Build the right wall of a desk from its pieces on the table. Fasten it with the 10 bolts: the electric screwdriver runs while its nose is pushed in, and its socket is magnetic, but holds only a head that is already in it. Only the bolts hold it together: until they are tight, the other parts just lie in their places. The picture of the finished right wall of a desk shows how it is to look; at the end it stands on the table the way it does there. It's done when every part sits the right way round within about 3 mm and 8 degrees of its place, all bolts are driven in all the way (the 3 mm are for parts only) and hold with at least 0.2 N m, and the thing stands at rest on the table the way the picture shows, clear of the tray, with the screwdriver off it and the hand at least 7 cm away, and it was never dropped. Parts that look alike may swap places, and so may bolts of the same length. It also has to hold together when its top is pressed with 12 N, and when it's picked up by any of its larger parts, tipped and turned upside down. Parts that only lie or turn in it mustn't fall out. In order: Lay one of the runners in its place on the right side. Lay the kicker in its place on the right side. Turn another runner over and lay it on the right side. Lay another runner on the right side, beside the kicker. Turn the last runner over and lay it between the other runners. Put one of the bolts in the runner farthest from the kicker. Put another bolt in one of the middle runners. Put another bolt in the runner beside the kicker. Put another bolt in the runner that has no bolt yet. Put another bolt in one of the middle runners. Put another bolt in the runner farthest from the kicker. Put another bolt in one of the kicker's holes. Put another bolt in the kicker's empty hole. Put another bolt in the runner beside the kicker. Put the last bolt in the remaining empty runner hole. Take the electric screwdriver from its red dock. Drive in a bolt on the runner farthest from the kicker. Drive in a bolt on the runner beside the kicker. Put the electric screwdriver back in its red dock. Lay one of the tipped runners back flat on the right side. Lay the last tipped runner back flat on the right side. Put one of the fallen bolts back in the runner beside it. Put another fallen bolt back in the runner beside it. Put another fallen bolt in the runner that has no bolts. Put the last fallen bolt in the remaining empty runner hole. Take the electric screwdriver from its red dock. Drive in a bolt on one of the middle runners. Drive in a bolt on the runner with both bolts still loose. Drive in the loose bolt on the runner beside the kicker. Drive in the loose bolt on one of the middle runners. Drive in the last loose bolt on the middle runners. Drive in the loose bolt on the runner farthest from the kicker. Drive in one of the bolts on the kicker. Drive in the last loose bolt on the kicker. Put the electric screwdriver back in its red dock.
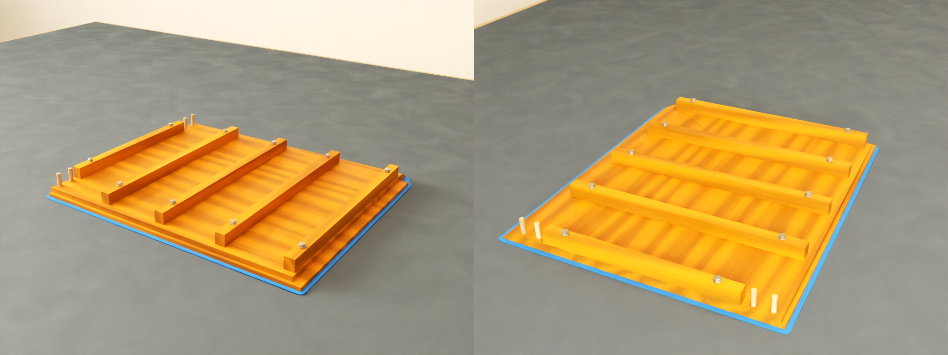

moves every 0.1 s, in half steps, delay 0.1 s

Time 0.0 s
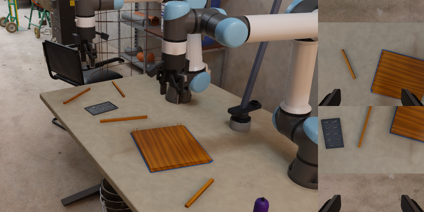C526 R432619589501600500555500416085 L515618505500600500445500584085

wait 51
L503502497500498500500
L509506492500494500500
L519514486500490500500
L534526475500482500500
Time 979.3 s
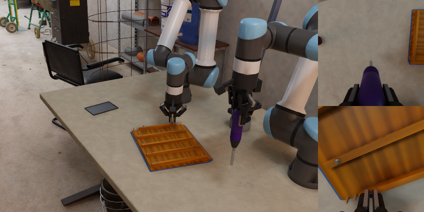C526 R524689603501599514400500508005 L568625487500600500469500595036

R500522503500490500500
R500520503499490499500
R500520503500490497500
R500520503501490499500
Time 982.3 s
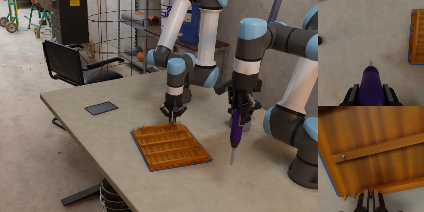C526 R524690603500599513400501493006 L568625487500600500469500595036

hold
hold
hold
hold
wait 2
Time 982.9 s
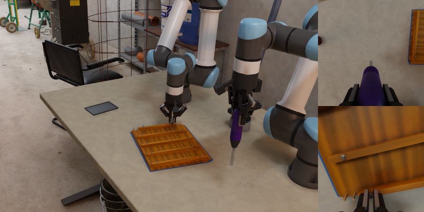C526 R524690603500599513400501493006 L568625487500600500469500595036

hold
hold
hold
hold
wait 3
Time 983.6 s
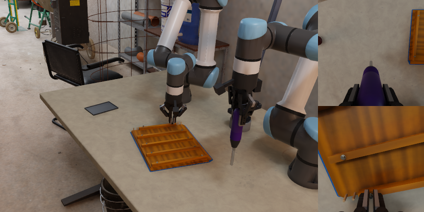C526 R524690603500599513400501493006 L568625487500600500469500595036

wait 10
R501518504
R501516504
R501514504
R501512504
R501510504
R501508504
hold
hold
hold
hold
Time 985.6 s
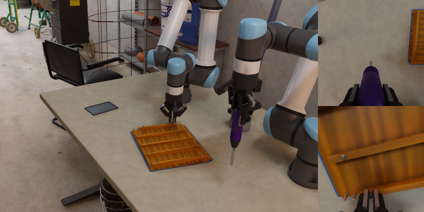C526 R524690603500599513400501493006 L568625487500600500469500595036

hold
hold
hold
hold
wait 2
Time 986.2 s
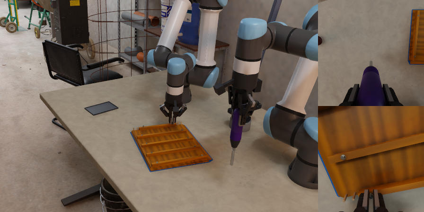C526 R524690603500599513400501493006 L568625487500600500469500595036

hold
hold
hold
hold
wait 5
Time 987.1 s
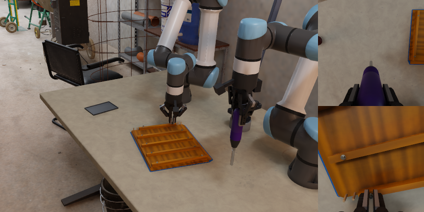C526 R524690603500599513400501493006 L568625487500600500469500595036

hold
hold
hold
hold
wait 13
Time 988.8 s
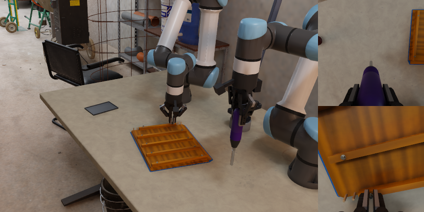C526 R524690603500599513400501493006 L568625487500600500469500595036

hold
hold
hold
hold
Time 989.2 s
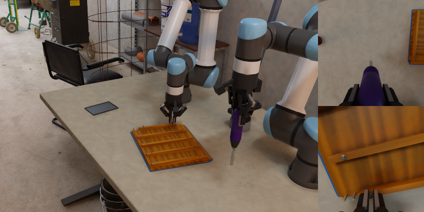C526 R524690603500599513400501493006 L568625487500600500469500595036

hold
hold
hold
hold
hold
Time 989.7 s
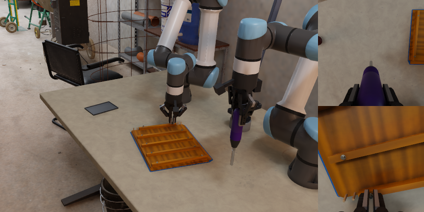C526 R524690603500599513400501493006 L568625487500600500469500595036

hold
hold
R502508506
hold
hold
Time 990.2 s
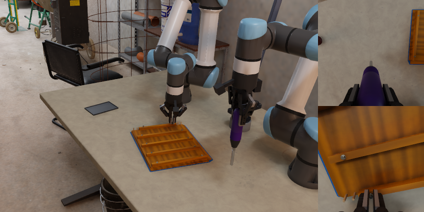C526 R524690603500599513400501493006 L568625487500600500469500595036

hold
hold
hold
hold
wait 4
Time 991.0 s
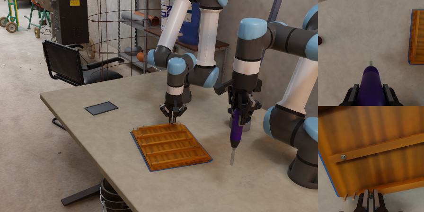C526 R524690603500599513400501493006 L568625487500600500469500595036

hold
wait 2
R501508507
R502508509
hold
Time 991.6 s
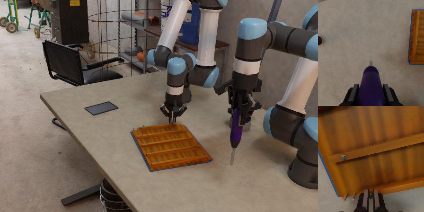C526 R524690603500599512400501493006 L568625487500600500469500595036

hold
hold
hold
hold
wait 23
